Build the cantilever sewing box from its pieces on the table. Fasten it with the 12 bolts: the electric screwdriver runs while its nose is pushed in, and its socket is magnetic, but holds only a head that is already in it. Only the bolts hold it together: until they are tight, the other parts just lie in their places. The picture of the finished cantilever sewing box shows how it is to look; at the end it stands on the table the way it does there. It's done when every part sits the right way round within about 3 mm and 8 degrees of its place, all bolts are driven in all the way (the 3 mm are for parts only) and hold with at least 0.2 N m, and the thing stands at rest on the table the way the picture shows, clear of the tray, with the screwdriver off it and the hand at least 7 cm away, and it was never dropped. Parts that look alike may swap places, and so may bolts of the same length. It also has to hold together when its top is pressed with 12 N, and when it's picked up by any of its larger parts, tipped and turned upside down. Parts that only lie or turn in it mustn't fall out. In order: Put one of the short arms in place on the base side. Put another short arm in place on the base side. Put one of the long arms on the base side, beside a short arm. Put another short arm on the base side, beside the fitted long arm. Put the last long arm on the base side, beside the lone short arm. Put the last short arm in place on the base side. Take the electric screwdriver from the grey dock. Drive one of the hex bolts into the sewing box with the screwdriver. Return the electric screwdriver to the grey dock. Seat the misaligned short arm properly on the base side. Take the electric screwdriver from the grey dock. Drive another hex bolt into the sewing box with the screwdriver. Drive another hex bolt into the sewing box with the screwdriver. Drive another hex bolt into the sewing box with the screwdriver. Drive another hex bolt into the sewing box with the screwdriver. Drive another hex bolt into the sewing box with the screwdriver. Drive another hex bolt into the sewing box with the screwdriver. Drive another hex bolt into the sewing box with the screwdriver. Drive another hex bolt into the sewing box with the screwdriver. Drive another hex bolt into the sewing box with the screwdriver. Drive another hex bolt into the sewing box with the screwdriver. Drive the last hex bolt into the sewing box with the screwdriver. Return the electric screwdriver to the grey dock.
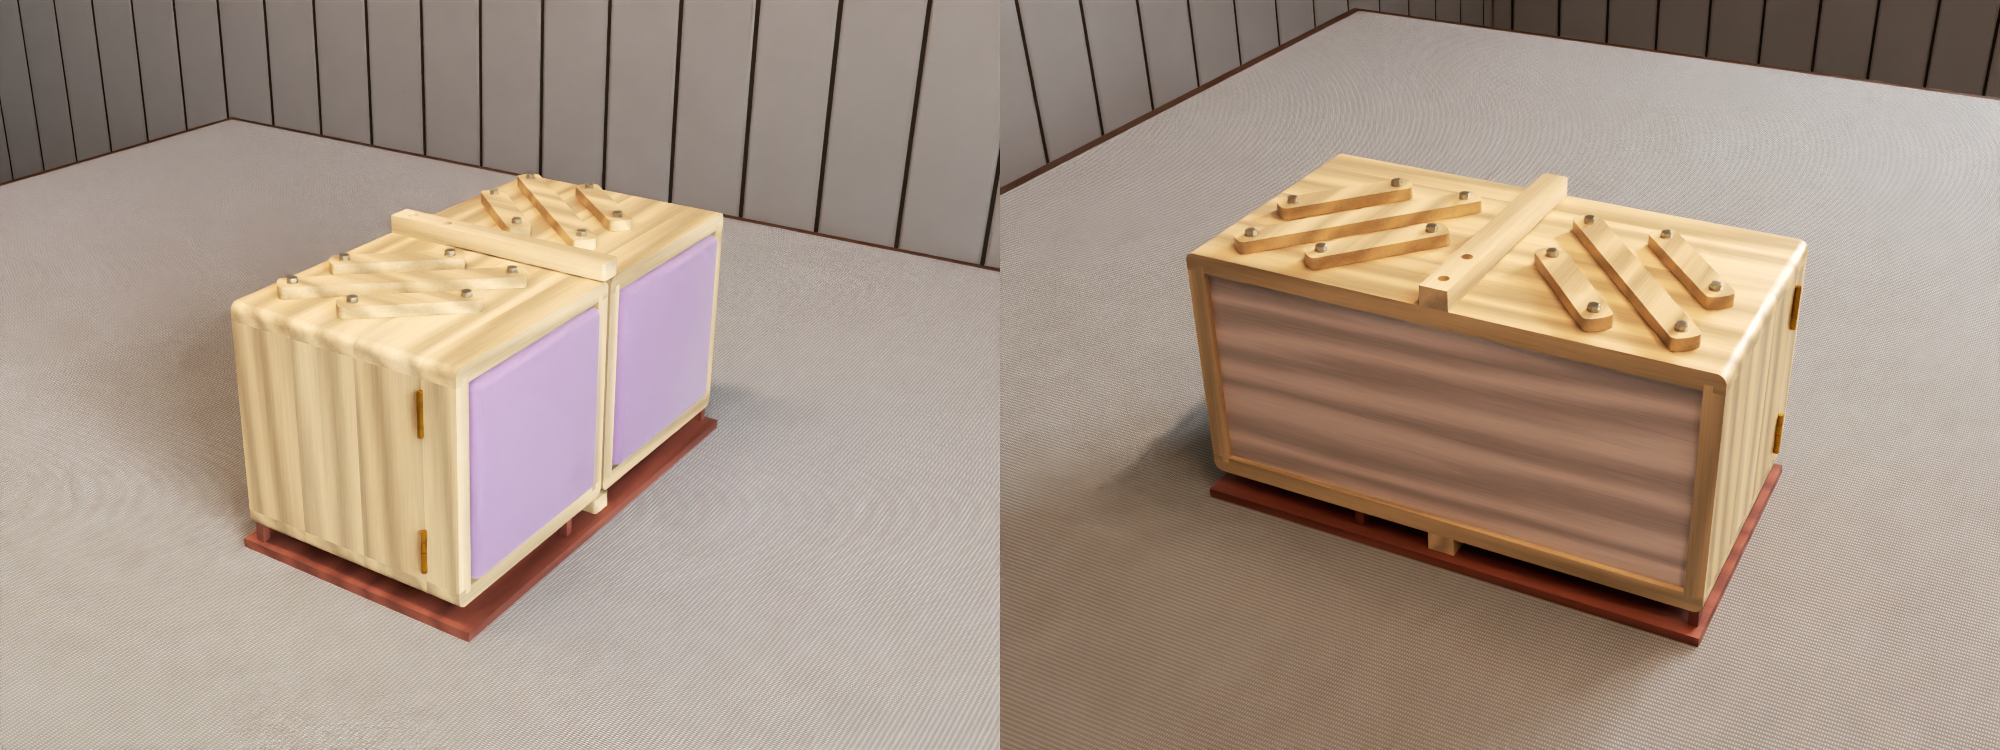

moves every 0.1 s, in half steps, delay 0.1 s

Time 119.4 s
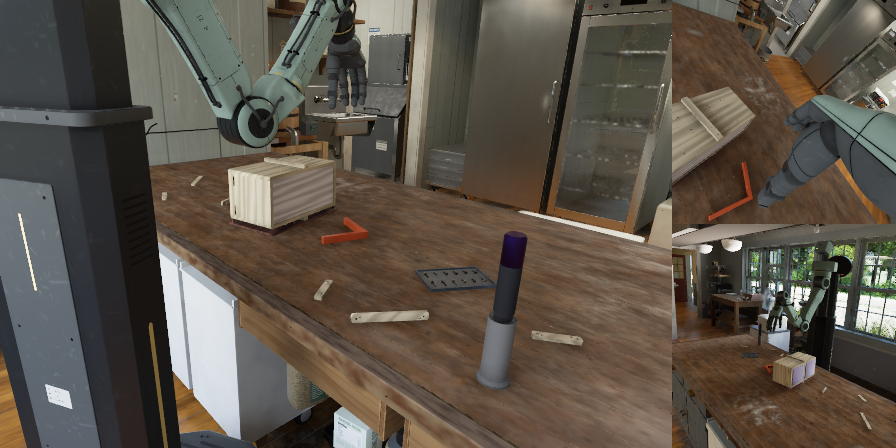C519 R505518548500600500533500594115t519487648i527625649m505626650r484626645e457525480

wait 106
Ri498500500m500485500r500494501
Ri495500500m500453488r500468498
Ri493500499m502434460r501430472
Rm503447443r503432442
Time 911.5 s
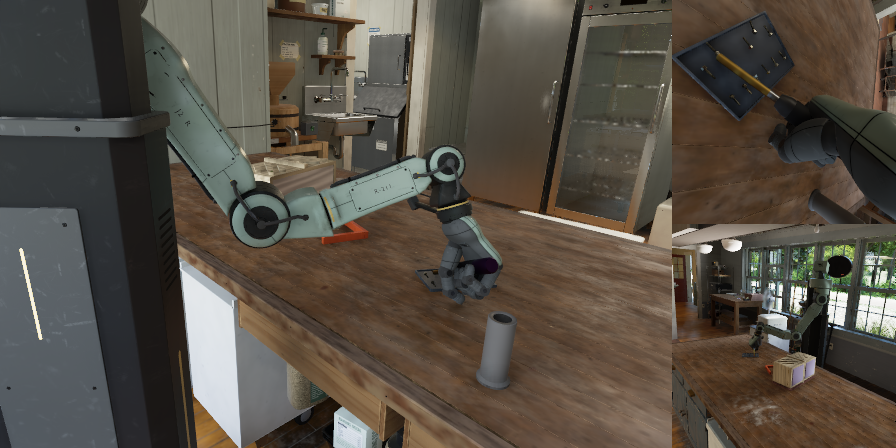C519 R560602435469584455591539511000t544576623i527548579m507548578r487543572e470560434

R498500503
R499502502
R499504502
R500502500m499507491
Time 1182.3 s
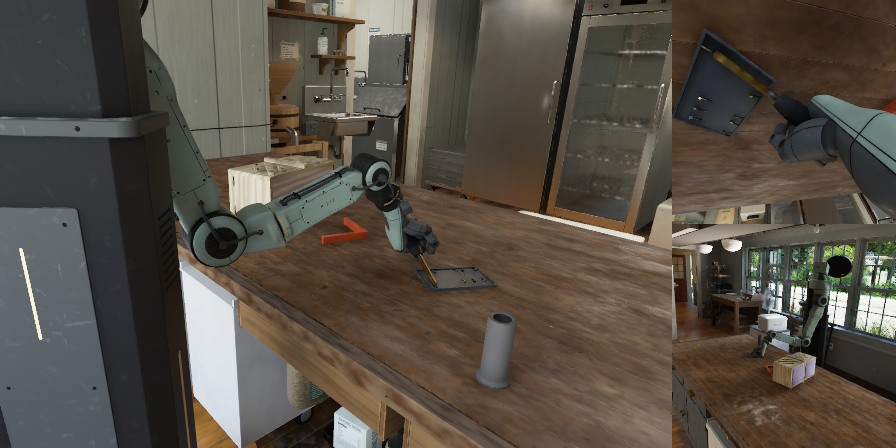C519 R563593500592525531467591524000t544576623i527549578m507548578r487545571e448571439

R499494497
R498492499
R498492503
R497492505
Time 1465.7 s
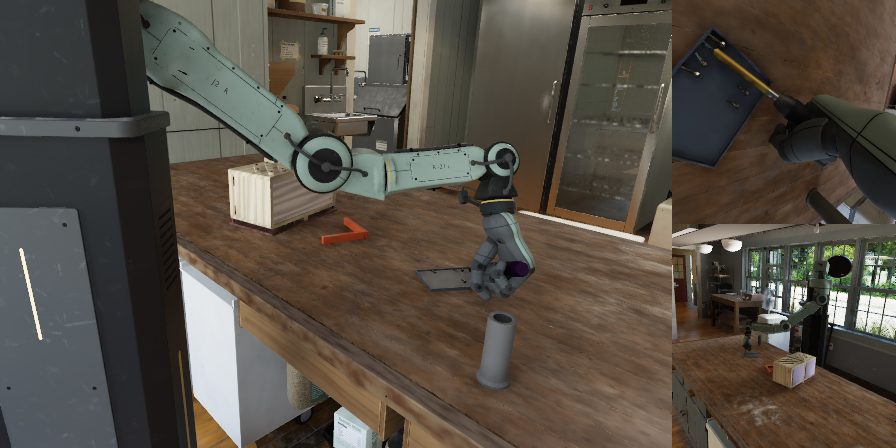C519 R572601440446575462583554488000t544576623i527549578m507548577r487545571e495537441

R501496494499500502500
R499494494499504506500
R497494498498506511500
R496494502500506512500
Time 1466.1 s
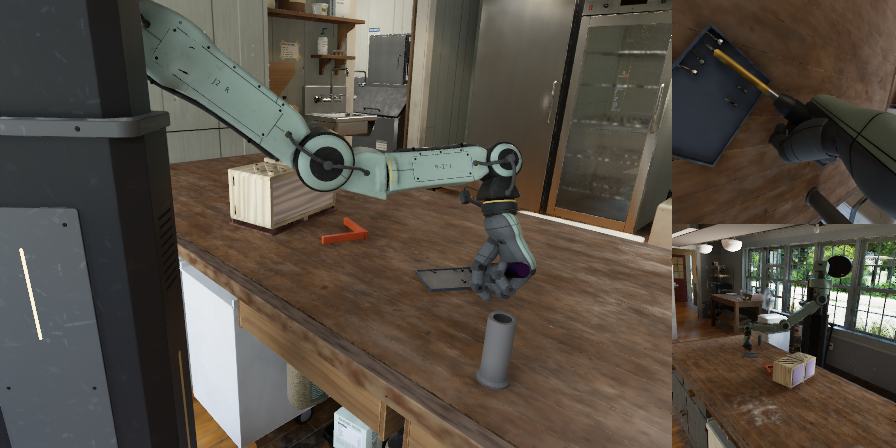C519 R571601439444573462582556487000t544576623i527549578m507548577r487545571e496535441

R495494504501504510500
R497496505500502504500
R500498504
R498502503r500503496
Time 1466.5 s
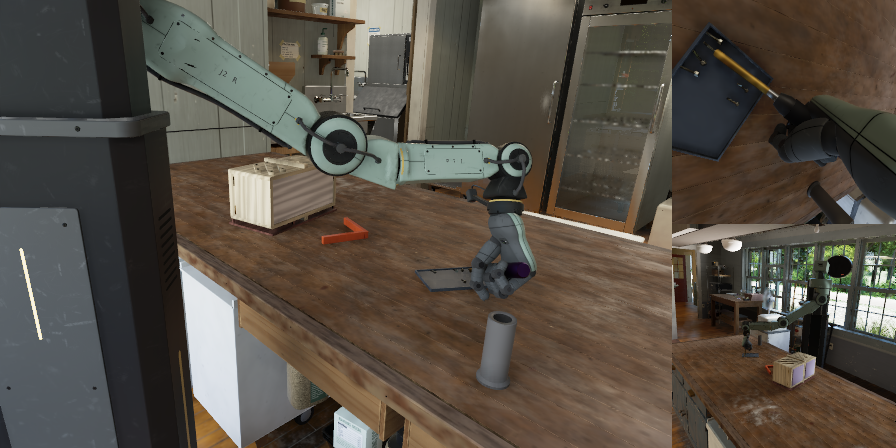C519 R570600439437569464577562484000t544576623i527549578m507548577r487545571e501529441

R499504502
R499504502
R499502502
R499500502
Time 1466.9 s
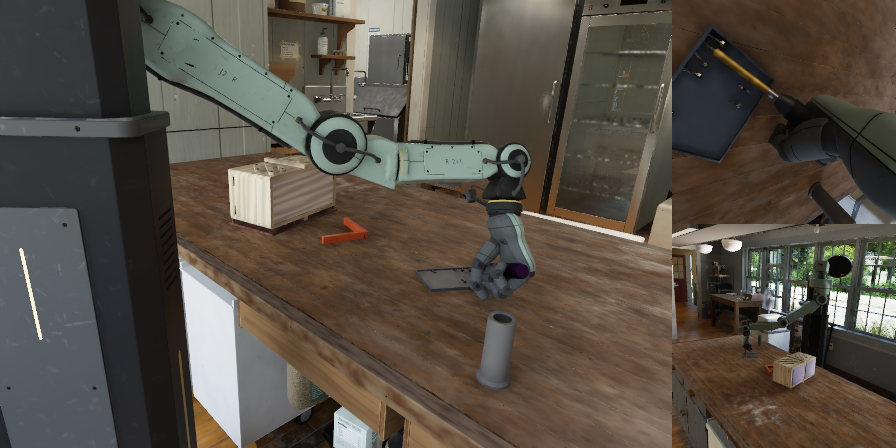C519 R570600440437569464577562484000t544576623i527549578m507548577r487545571e501529441

R500496500
R501494498
R502492497
R501490494
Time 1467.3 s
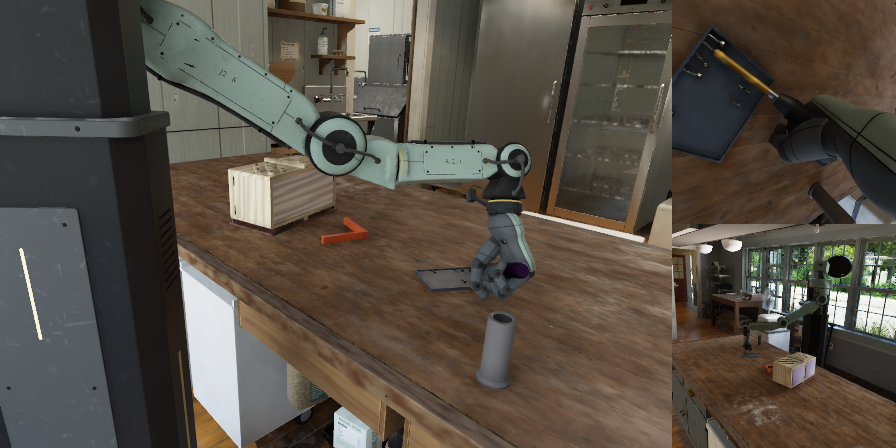C519 R570600440437569464577562484000t544576623i527549578m507548577r487545571e501529441

R500490493
R500490493
R500490493
R500492493
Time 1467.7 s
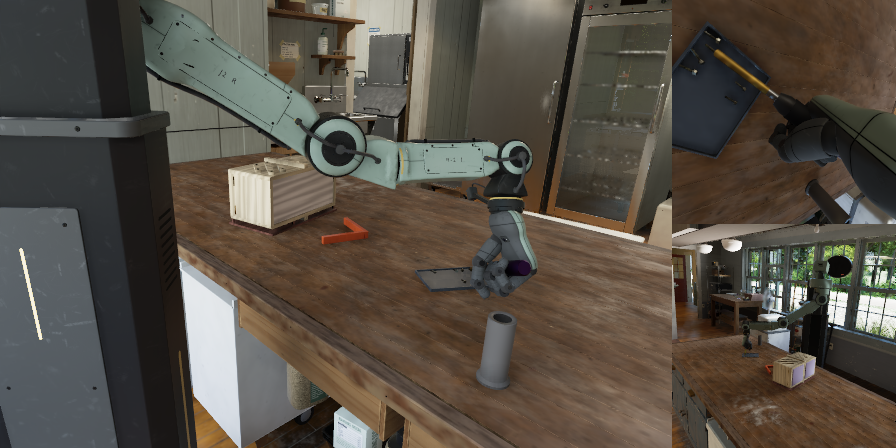C519 R570598438437569464577562484000t544576623i527549578m507548577r487545571e501530441

R501494494
hold
Ri501507493
hold
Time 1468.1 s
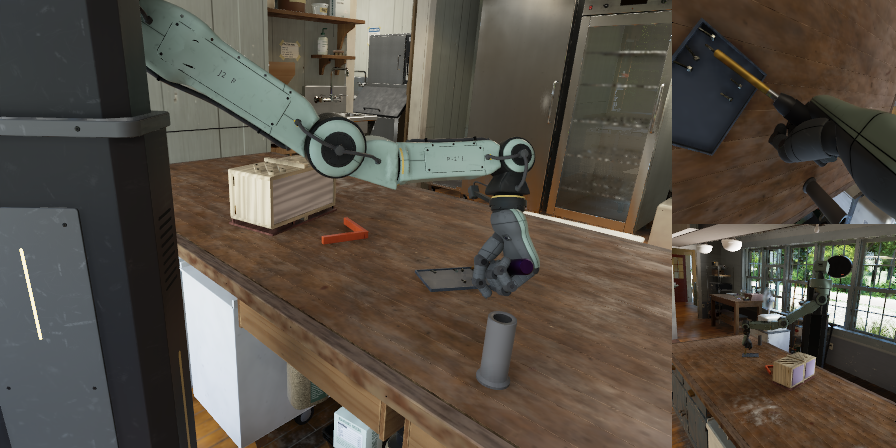C519 R571597437437569464577562484000t544576623i527549578m507548577r487545571e501530440

R500498500r499503497
hold
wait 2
R500498500503500499500
hold
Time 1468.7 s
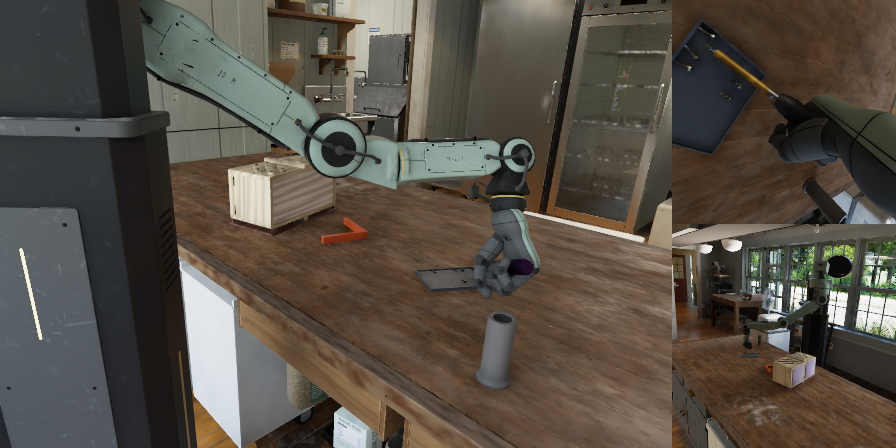C519 R571597437437569464577562484000t544576623i527549578m507548577r486545571e501530440

hold
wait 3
Ri501507492r500503496
hold
hold
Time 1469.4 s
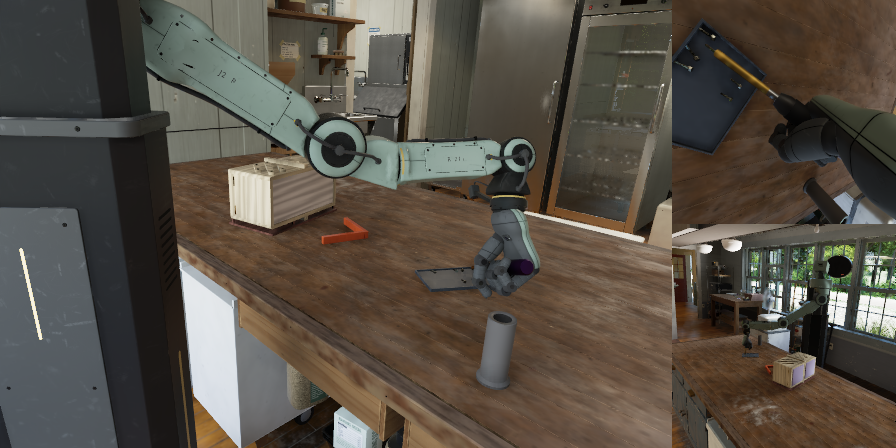C519 R571597437437569464577562484000t544576623i527549578m507548577r486545571e501530440

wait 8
Rr500503497
hold
hold
hold
Ri500507492
hold
hold
hold
hold
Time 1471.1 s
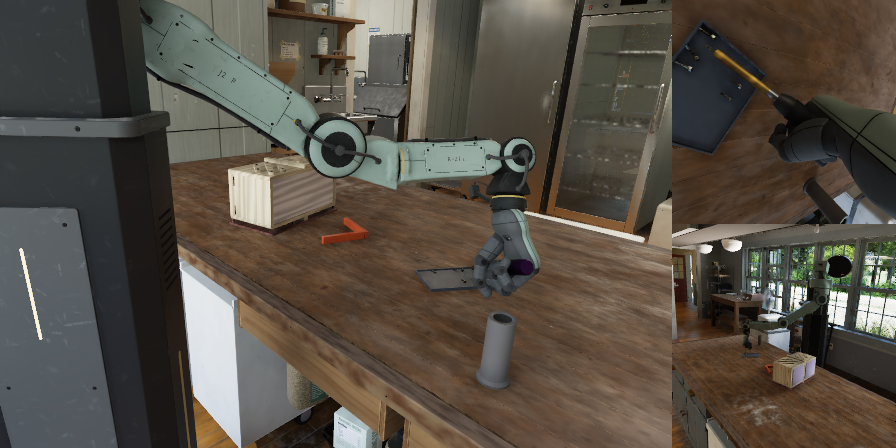C519 R571597437437569464577562484000t544576623i527549578m507548577r487545571e501530440

Ri501507492
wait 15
Ri501507492
hold
hold
hold
hold
hold
hold
hold
R500490507499496497500
R501480517499492494500
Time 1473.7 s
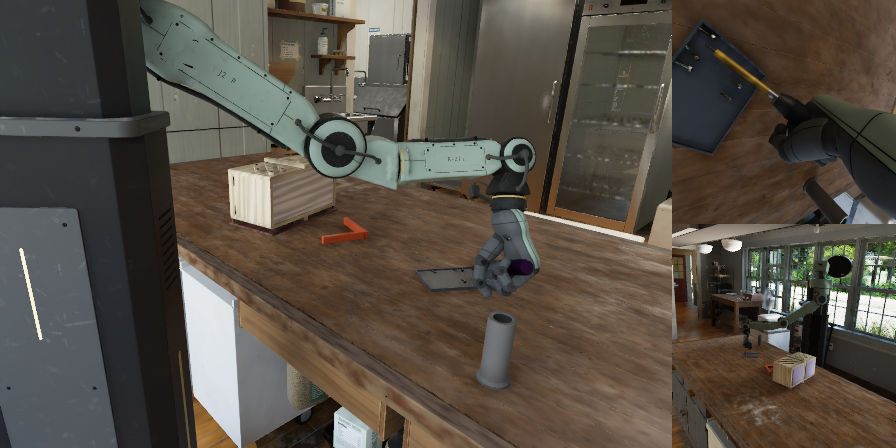C519 R571597437437569464577562484000t544576623i527549578m507548577r487545571e501530440

R500462531498484492500
R497444543496478491500
R493434552496472488500r499503496
R492430559494470487500
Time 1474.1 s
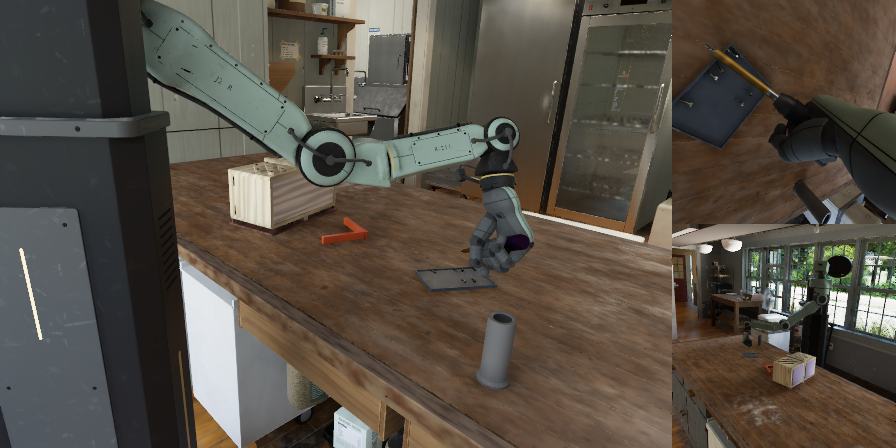C519 R571588444448572454582557494000t544576623i527549578m507548577r487545571e496535444

R491430563494468487500
R489430566496468488500m499508495
R486434567496470488500
R485438569494470487500
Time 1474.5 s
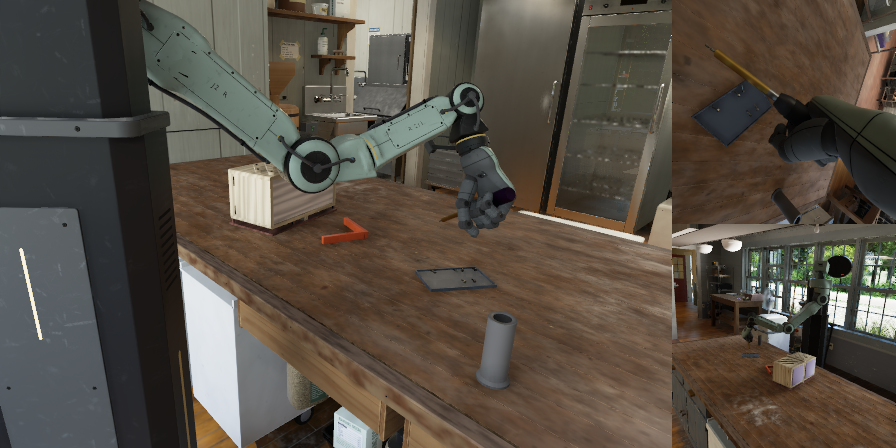C519 R570572458469574441587547514000t544576623i527549578m507548578r486545571e489540451

R484440570494468487500
R482438574494468487500r500503497
R479438574494470487500
R477438575495470485500m500508494
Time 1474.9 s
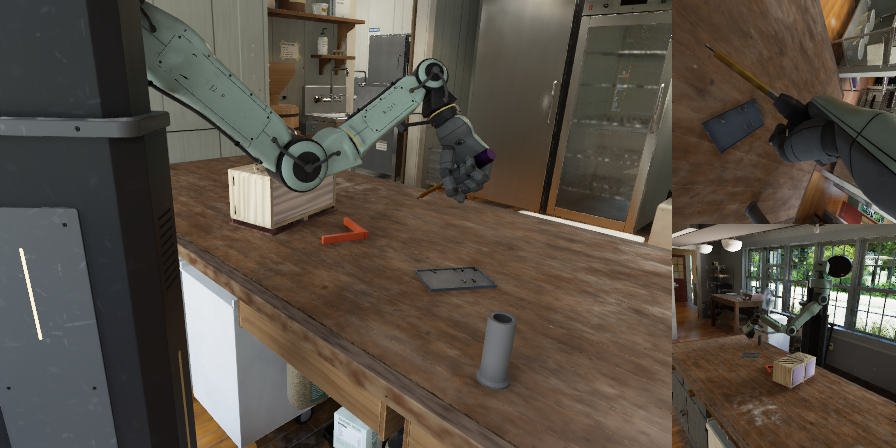C519 R567559474493573432586539533000t544576623i527549578m506548578r486545571e483542459

R471440576495470485500
R466442578495470485500
R461446577493470484500
R461450577493470484500
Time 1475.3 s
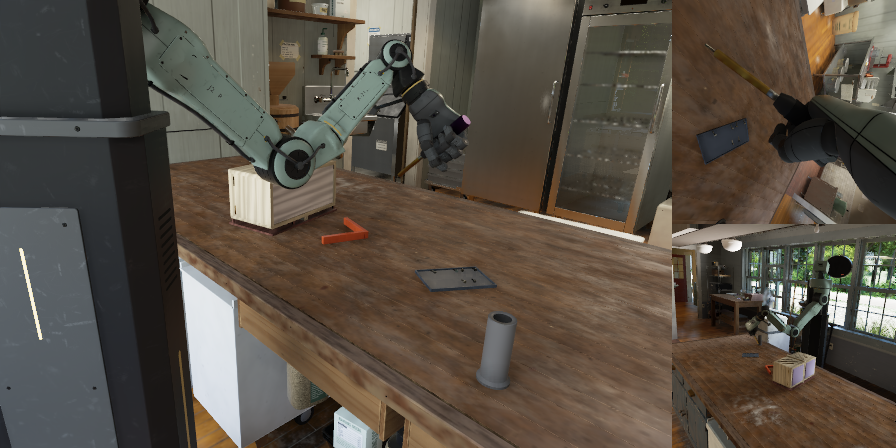C519 R562545491518569430580531551000t544576623i527549578m507548577r486545571e477542468

R459452578496472483500m500507494
R455452576496472483500
R450454573496472483500r500503496
R444456571496472483500m501508494
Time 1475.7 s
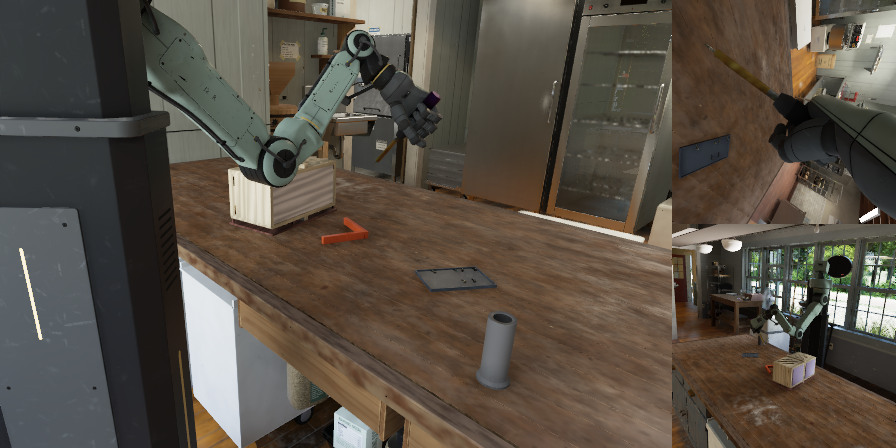C519 R553534509542562434570524567000t544576623i527549578m507548577r486545571e468544475

R441460572494472482500
R438464572496472481500
R435466570497472482500r500503497
R431470565497474482500
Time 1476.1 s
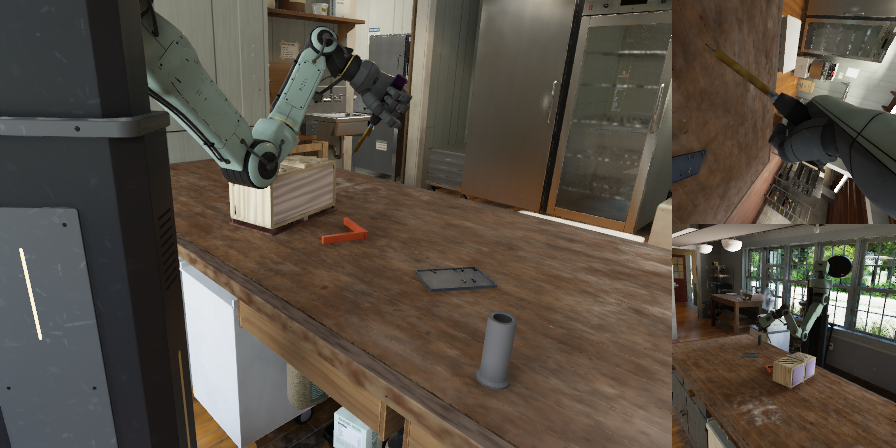C519 R541525525564552444557517581000t544576623i527549578m508548577r487545570e458546480

R428472563497474482500
R426472565497474482500m499508495
R424474561498476480500
R420480556498476480500
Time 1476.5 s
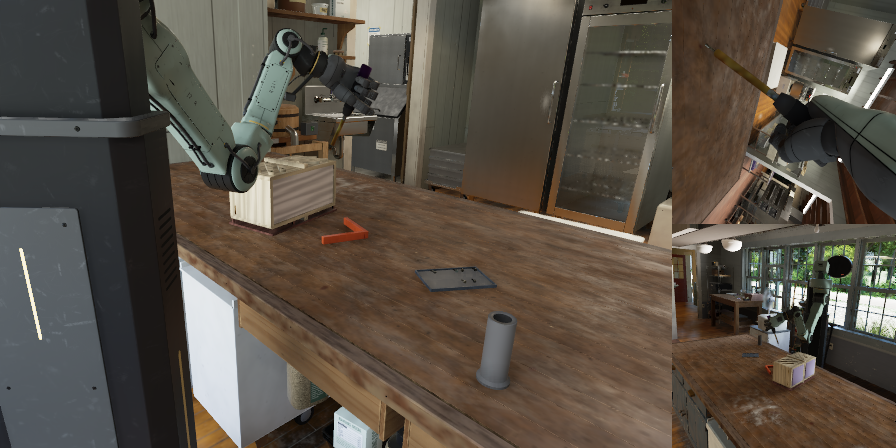C519 R526519541581540457541512590000t544576623i527549578m507548577r487545571e446550483

R417484550498476480500
R416484544498476480500
R414488543499476478500
R410492543499478478500
